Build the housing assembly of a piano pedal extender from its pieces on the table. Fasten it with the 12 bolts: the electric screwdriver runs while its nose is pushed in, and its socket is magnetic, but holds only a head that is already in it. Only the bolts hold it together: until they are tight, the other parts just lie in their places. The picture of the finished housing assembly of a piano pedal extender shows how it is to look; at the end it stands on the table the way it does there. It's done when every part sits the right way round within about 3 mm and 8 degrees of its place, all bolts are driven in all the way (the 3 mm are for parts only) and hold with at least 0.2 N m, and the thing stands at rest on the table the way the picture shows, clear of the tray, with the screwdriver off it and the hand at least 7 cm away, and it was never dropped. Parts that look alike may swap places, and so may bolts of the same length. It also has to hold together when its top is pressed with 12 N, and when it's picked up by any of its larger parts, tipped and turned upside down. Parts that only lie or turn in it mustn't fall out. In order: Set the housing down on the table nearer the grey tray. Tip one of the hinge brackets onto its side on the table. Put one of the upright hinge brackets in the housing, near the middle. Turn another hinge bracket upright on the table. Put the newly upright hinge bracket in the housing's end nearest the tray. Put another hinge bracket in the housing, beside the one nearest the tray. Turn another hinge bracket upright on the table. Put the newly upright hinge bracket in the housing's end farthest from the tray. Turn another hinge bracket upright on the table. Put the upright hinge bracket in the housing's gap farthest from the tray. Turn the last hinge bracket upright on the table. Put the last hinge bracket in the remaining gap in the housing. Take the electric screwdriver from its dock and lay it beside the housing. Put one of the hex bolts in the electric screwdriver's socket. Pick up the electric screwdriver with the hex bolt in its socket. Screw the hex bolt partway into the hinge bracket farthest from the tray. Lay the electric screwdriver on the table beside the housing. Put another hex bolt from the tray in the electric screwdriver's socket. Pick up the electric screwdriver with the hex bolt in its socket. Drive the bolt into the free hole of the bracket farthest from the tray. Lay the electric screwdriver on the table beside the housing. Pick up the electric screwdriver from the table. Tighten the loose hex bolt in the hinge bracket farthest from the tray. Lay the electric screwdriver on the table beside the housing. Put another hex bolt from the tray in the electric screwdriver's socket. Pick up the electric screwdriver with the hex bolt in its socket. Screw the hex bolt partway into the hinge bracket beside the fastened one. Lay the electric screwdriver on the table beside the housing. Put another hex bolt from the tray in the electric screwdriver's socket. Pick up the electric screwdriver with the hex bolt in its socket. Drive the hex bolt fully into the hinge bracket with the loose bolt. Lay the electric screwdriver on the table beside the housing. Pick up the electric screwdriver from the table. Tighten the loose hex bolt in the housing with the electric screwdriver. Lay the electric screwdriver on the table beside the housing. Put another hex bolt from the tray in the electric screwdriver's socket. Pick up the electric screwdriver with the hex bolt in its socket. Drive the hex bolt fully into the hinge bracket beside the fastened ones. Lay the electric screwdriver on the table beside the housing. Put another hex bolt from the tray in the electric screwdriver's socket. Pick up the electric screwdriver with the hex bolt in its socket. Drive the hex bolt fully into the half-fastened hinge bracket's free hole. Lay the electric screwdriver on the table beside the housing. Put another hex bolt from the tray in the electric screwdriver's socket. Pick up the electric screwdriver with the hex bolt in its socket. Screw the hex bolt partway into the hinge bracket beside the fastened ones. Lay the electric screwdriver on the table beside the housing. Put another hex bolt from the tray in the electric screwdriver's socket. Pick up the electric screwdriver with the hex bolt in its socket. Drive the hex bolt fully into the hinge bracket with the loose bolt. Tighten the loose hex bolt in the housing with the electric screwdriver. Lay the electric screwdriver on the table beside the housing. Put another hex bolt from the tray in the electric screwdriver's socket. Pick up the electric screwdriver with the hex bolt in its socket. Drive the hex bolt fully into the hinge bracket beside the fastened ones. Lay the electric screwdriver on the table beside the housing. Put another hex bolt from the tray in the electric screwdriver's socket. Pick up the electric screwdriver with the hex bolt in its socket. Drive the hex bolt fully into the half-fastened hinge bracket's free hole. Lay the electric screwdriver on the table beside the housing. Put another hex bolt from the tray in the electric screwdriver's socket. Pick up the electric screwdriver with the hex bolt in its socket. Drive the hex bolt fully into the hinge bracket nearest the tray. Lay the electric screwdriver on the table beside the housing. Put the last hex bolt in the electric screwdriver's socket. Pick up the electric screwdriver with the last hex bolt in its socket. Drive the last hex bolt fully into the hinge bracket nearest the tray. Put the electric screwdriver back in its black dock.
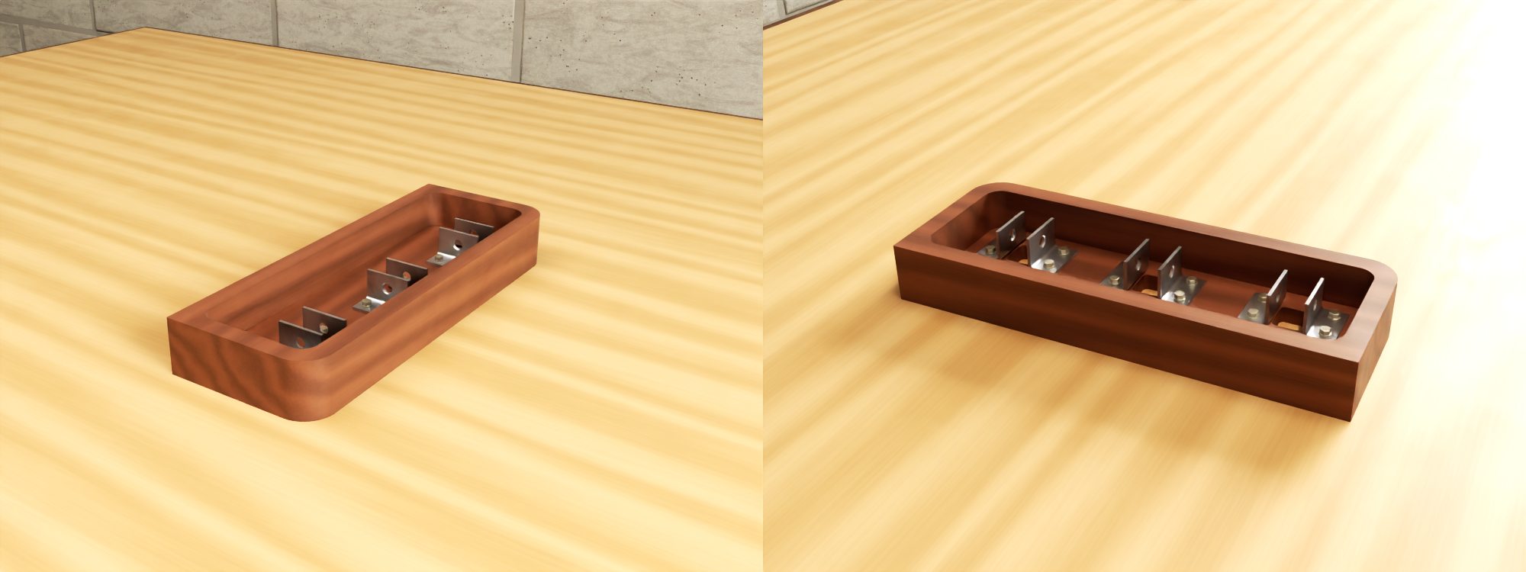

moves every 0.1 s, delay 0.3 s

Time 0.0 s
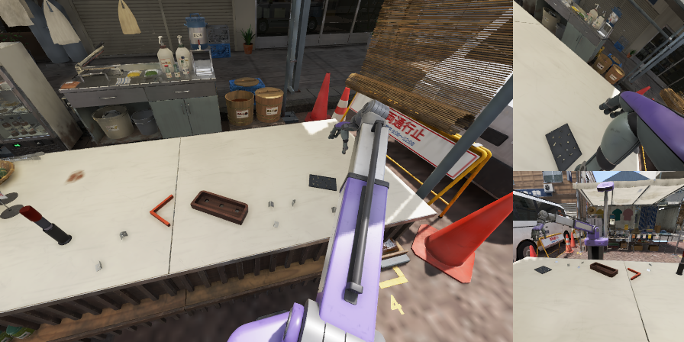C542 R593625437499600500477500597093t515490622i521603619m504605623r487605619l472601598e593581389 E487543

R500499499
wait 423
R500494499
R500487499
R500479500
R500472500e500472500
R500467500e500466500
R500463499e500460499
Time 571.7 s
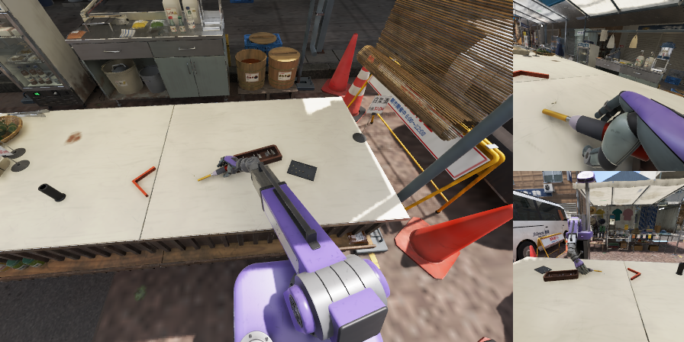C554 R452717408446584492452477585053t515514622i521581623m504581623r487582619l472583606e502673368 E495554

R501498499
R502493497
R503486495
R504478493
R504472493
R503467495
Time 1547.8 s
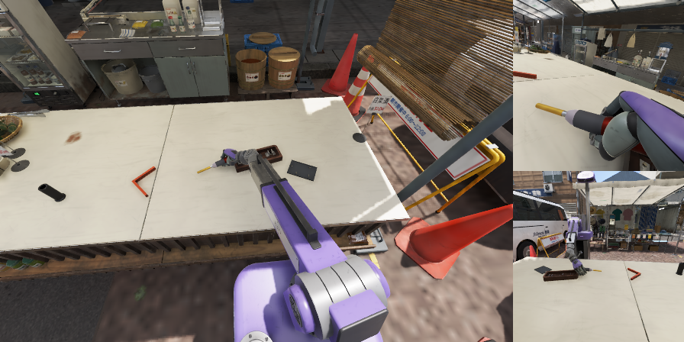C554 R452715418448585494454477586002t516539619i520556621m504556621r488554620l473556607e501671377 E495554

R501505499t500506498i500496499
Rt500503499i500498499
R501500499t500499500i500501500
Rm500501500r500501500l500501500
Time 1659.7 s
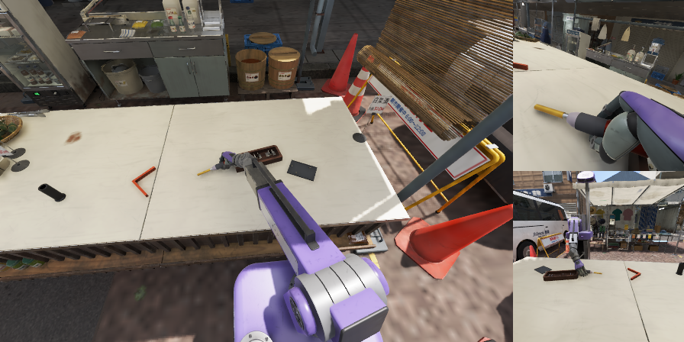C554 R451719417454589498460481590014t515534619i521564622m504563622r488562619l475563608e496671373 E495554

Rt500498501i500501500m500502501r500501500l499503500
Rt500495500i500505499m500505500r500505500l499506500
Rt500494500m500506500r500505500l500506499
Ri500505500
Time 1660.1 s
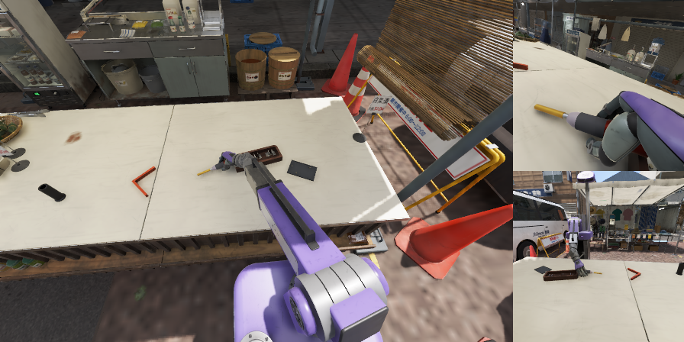C554 R451719417454589498460481590028t515526621i521569623m504569623r488570619l473570608e496671373 E495554

Ri500502500
hold
Rt500498500i500502500m500502500r500502500l500502500
R501498500t500495500i500505500m500505500r500506500l500505499
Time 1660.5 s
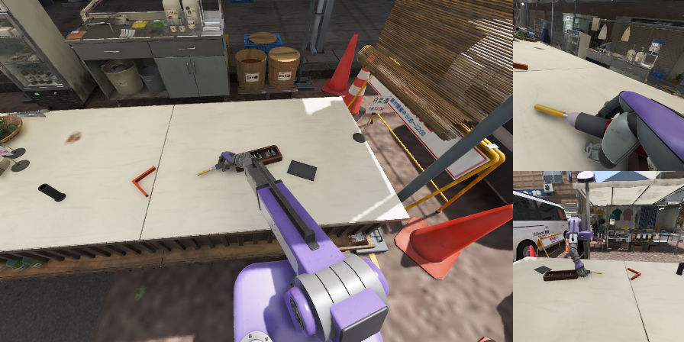C554 R451719417454589498460481590038t515521622i521574623m504574623r488575620l472577607e496671373 E495554

Rt500493500i500507500m500507500r500507500l500506499
Rl500505499
hold
hold
hold
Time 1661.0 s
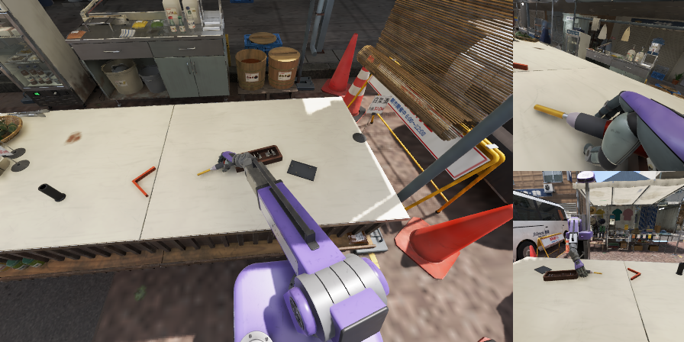C554 R451719417454589498460481590048t514516622i521579623m504579623r488580620l473581606e496671373 E495554

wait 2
R502495498
R503490497
R503481495
R503474494
R502468495
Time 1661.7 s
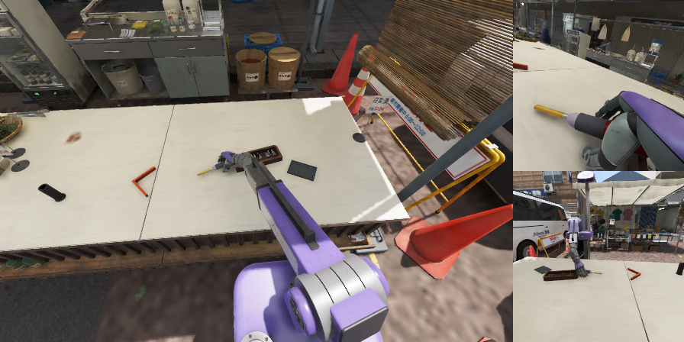C554 R451718417454589498460481590054t514513622i521582623m504582623r488582620l472584606e496671373 E495554

R502467498
R501474500
R501486500
hold
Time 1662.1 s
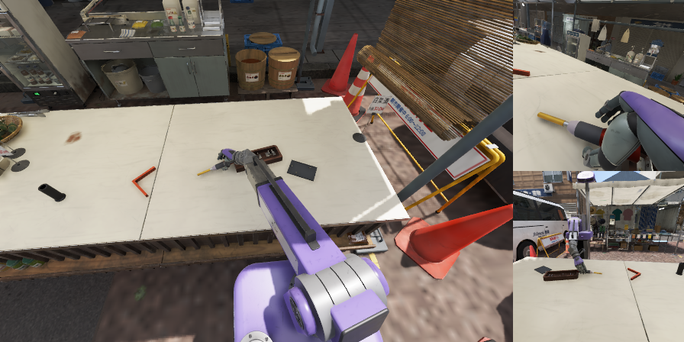C554 R452710415454589498460481590054t514513622i521582623m504582623r488582620l472584606e497663370 E495554

hold
hold
hold
hold
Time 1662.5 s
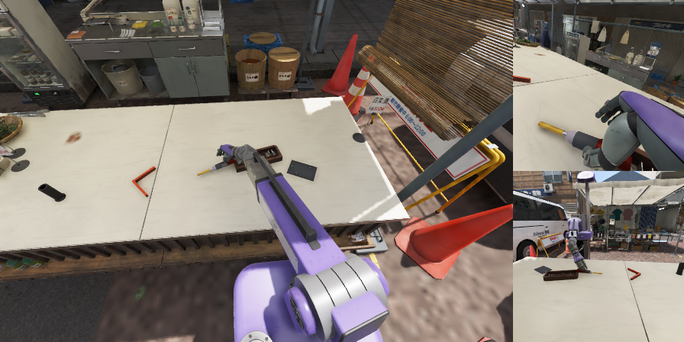C554 R452704415454589498460481590054t514513622i521582623m504582623r488582620l472584606e497658370 E495554

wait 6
Rt500497501i499504500m500495499r500499500
Rt501490502i498511499m500482494r500486497l501493501
Rt500482501i496518497m501466482r501467486l503474498
Rt501481500i496517496m502464472r502457472l506459485
Rt500486499m501474475r503465467l508458468
Rm500486482r502482474l505473468
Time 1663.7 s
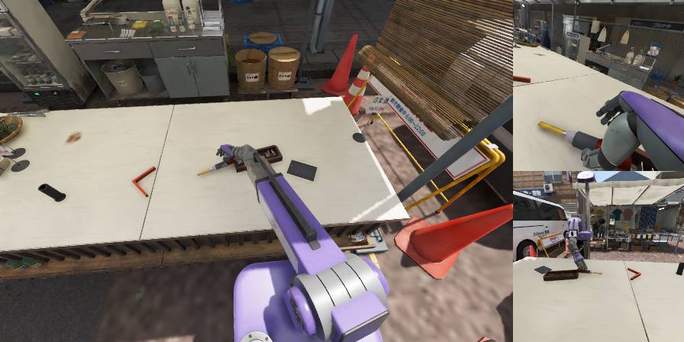C554 R452704415454589498460481590058t515508623i520589622m504571620r488575618l473580607e497658370 E495554

Rt500497499i499502499m501494492r501493485l503489479
Rm501497494r501497493l502499492
Rr500499497l501499496
Rr500499497
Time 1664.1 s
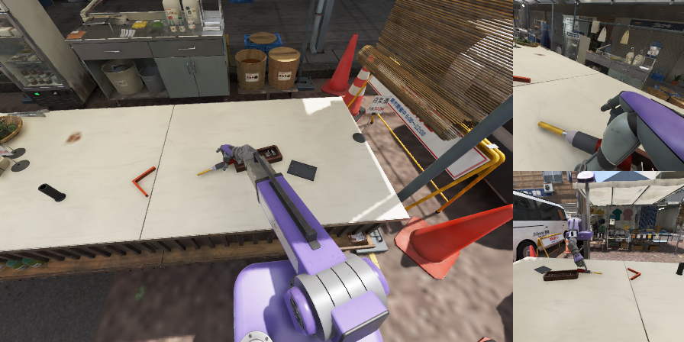C554 R452704415454589498460481590065t515491623i516603619m506538592r491534584l480534577e497658370 E495554

Rm500500499r500499498
R502499499500501500500t500502500i500499500
R511497499500505500500t500505500i500496501
R522496499500510499500t500508500i500493502
R537494498499518497500t500510500i500491503
R546494497498526495500t500510499i499490502
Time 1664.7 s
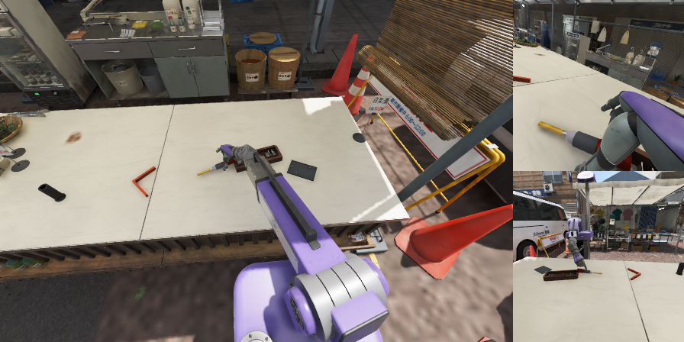C554 R452704415454589498460481590065t515490622i516603619m507537587r491531579l481532570e497658370 E495554

R551493496496532495500t500511494i499489495
R549493497496535495500t500511488i500489489
R547495499496536495500t500510487i501489484
R546497500495538495500t501509490i502490488
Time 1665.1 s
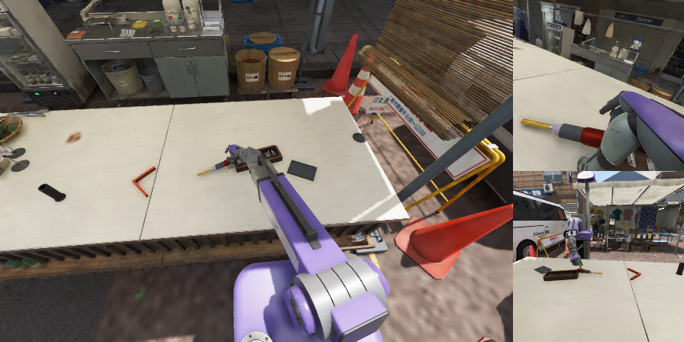C554 R463703415457590506479484596049t515501622i515594621m507537587r491531579l481532570e502655363 E495554

R546498499494540495500t501509493i501490493
R545497498494540495500t502510495i502490498
R545498497494541496500t501511497i501490499
R545500498494541497500t501511498i501490499
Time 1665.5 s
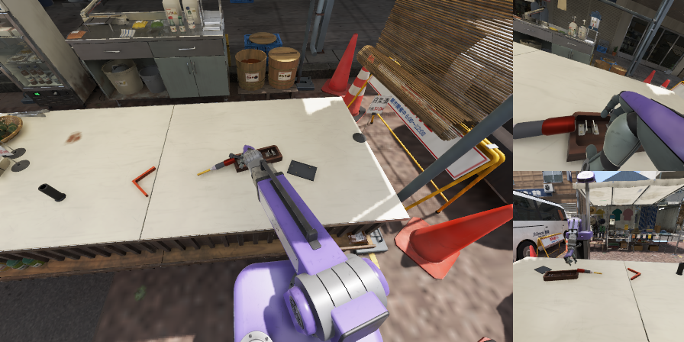C554 R482701415468593517524491597029t516514609i516579607m507537587r491531579l481532570e503651356 E495554

R544502499493540499500t500511500i501490499
R543502499493540499500i500496500
R540502500493540501500t500505500i500496500
R538502500493540501500t500498499i500497499r500500499l501500500
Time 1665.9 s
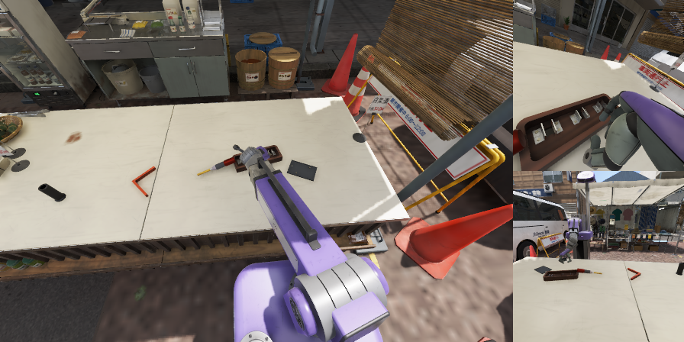C554 R499701414482596522569496573010t517527604i518567605m507537587r491531579l481532570e500648358 E495554

R539503501493540503500t501502497i502490495m500499497r500499496l501500498
R540504501493540503500t501510493i503485490m500498496l502499496
R542504502494540504500t502513493i503486491m500498496r500499496
R542504501494539505500t500500502i499507504m500501502r500501502l500501502
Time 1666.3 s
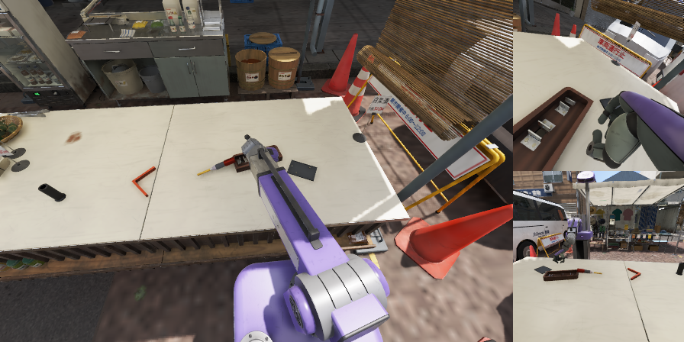C554 R514702414491598520595502530000t517534604i518561605m507537587r491531579l481532570e501648369 E495554

R543504501495539506500l500501502
R546504501496540506500
R548505502497540506500i499504502l500501502
R549508502498540507500
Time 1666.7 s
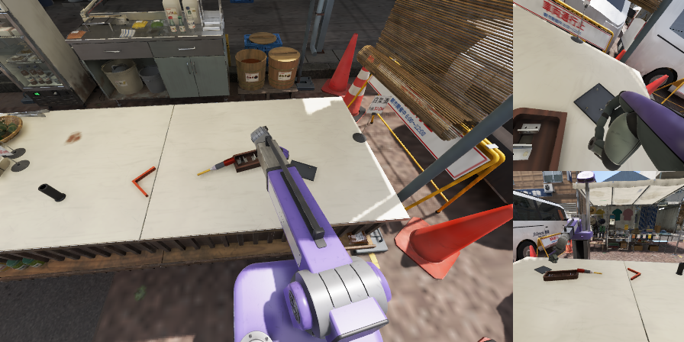C554 R529704414495599516597508479000t518540600i521551599m507535583r491530576l482531567e509647384 E495554

R550512501499539507500
R552515499500538507500l500500501
R549519497501534506500
R543522497501528505500
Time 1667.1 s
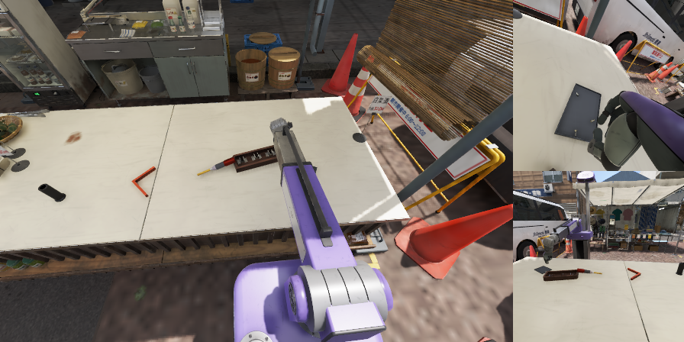C554 R547706415495599515573514433000t518536604i519560604m507537586r491532579l482532570e528648399 E495554

R529524498501520503500
R517524500501514502500
R506517500501507501500
R502508499
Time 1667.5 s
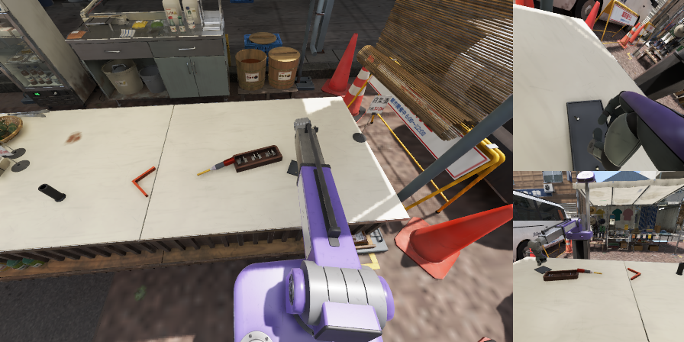C554 R564714415494598518535519408000t518536604i519560604m507537587r491532579l482532570e552653405 E495554

hold
R500499499500500500500
hold
hold
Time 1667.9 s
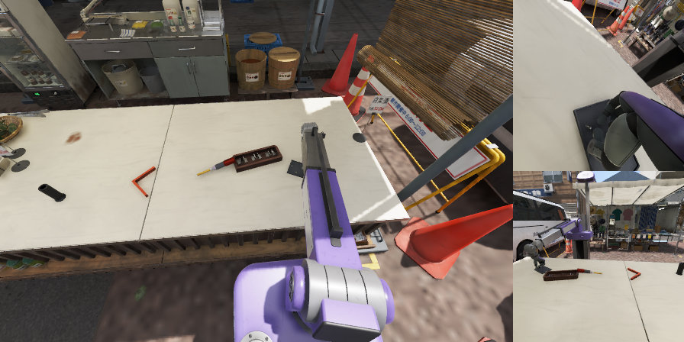C554 R569721415495598519522520405000t518536604i519560604m507537587r491532579l482532570e558659406 E495554

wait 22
R502500500
R505501501500502500500
R508503502500503500500
R509503503500503500500
R508504502501502500500
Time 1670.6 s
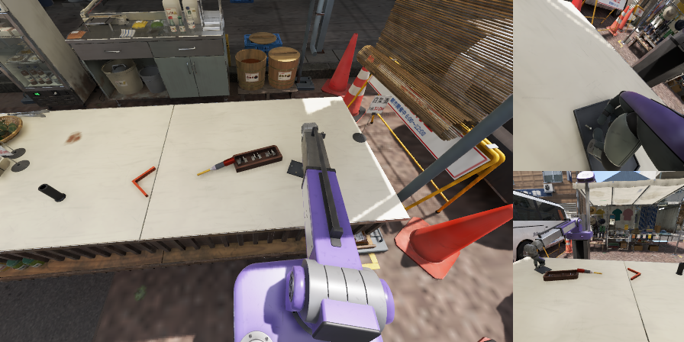C554 R569721415495598519522520405000t518536604i519560604m507537587r491532579l482532570e558659406 E495554

R505505501
R502506499500501500500
R501506499
R500504499
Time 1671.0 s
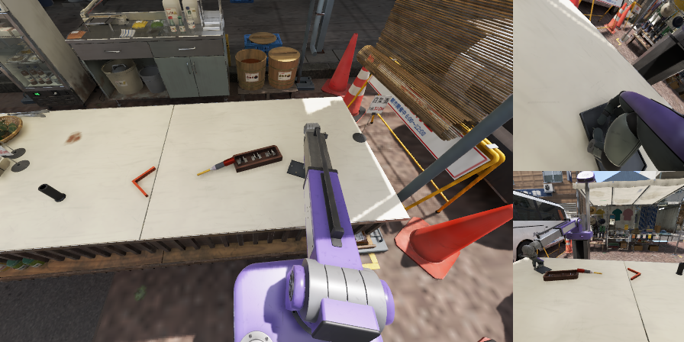C554 R572722416495598520519520404000t518536604i519560604m507537587r491532579l482532570e561661408 E495554

hold
R500501500
hold
hold
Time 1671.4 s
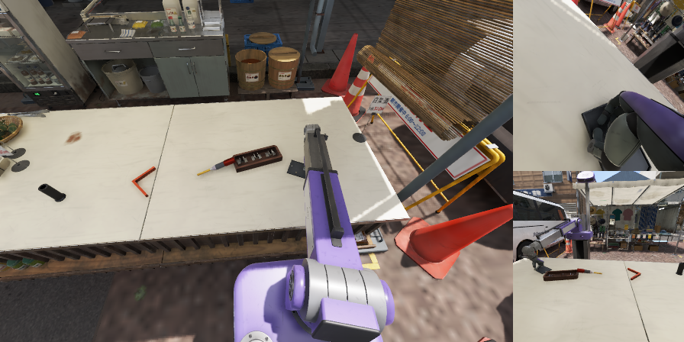C554 R572724416496598519518520404000t518536604i519559603m507537587r491532579l482532570e562662408 E495554

hold
Ri499502502
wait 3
Ri499502502
hold
R500501500498500500500t500501500i500500501
R500502501492500499500t500504499i501497499m500499498r500499497l501500499
R500502501488500498500t500506498i501495498m500498496r500499496l502499496
R500502501487500498500t500506497i501495497m500498496
R500501500491500498500t500504498i500497498m500498496r500499496l502499496
R500501500495500499500t500503499i500497499m500498496r500499496l501499496
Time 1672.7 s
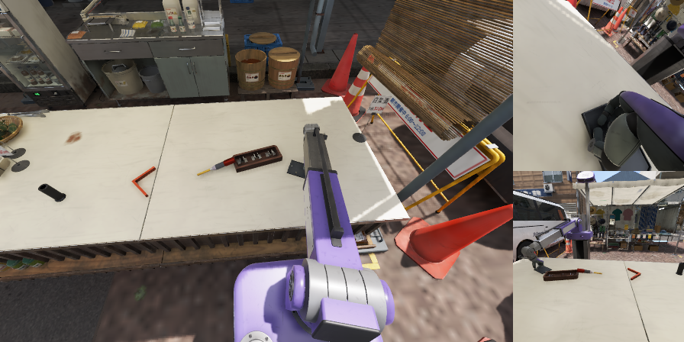C554 R572724416497599514518514403000t518538603i519557603m507536586r491531578l482532570e562663410 E495554

Rm500498496r500499496l501499496
Rt501503500i501496499m500499496r500499496l501499496
R500501499t501504499i501496498m500499496r500499496l501500496
Rm500499496r500499496
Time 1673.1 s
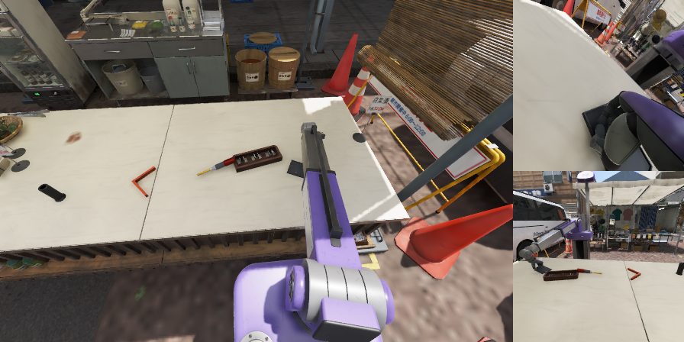C554 R572725416499600503519503402000t518543601i520555602m507534581r491530574l483531564e561667417 E495554

Ri501496498m500499496r500499496l500500498
Rm500499496r500499496l500500498
Rm500500496r500500496
Ri500496497r500500496l500501499
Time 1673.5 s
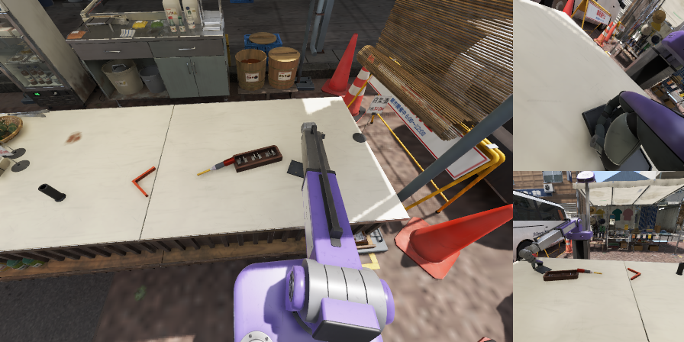C554 R572725416499600503519503402000t518543602i520554602m507532576r492529569l484530559e561667417 E495554

Rm500501498l500501499
R501497500t500503499i499497498m500501498r500500497
R500493500r500500497
R497489500i500498499l501500501
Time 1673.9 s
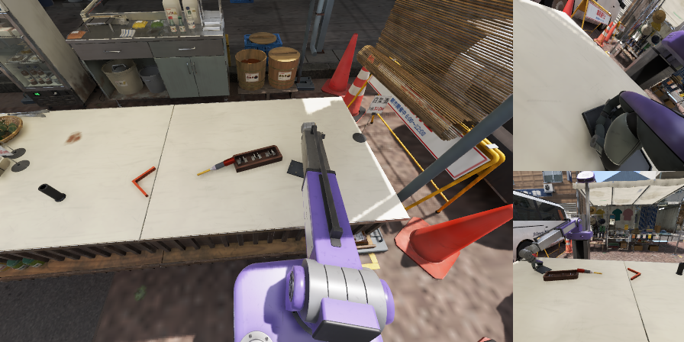C554 R572725416499600503519503402000t518543602i520554602m507532572r492529566l483531557e561667417 E495554

R493487499t500502499m500500501r500501499l501500502
R491488499m500500502
R490491500l500500503
R493495500m500500502r499500500
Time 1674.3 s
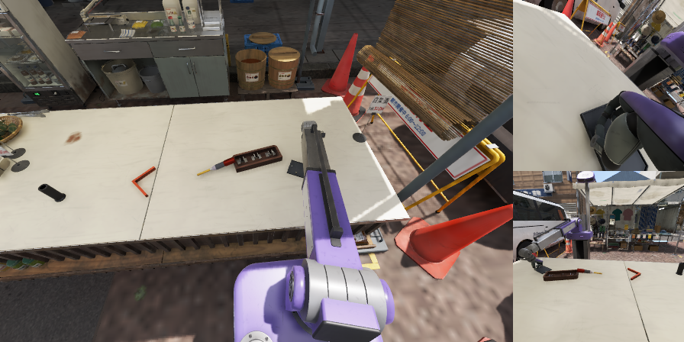C554 R572722416499600503519503402000t518543602i520554602m507533570r492529564l483531556e560665417 E495554

Rm500500502
Rl501500502
Rm500500502l501500502
hold
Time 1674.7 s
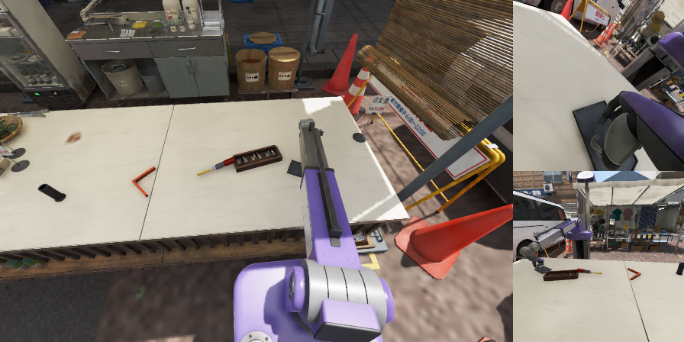C554 R569720416499600503519503402000t518543602i520554602m507533572r492529566l483531558e557662417 E495554

Ri500499499r500501500l501500502
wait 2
Rr500500499
hold
R500498499500499500500
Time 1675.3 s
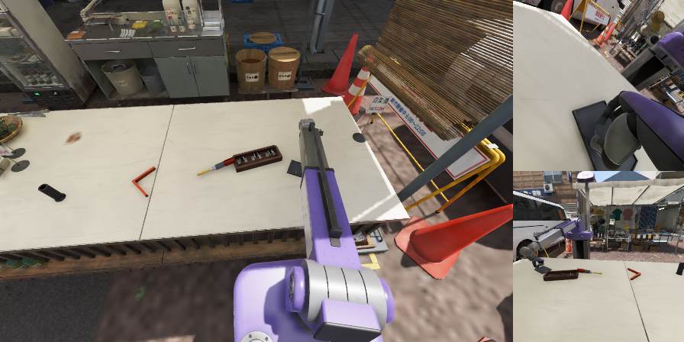C554 R569720416499600503519503402000t518543602i520554602m507533574r492530568l483531560e557662417 E495554

R495491499500497500500
R488484499500493500500
R474480497500488500500
R461481495499483500500
R450483493499479500500
R445486493499475500500
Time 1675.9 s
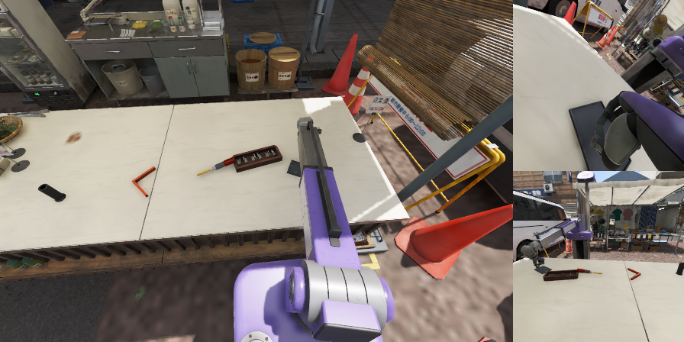C554 R566716416498600503524503403000t518543602i520554602m507533574r492530568l483531560e555660416 E495554

R443490493499472500500
R444493494498471500500
R443494495498468500500
R442494495498467500500
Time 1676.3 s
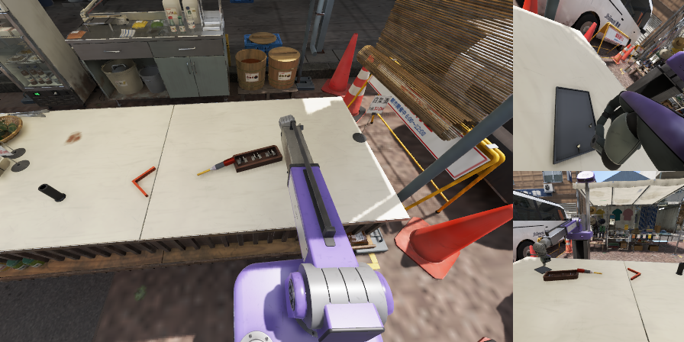C554 R547710414498600501551502414000t518543602i520554602m507533574r492530568l483531560e535654411 E495554

R443495495499465500500
R445495495499464500500
R445496496499463500500
R446497496499463500500
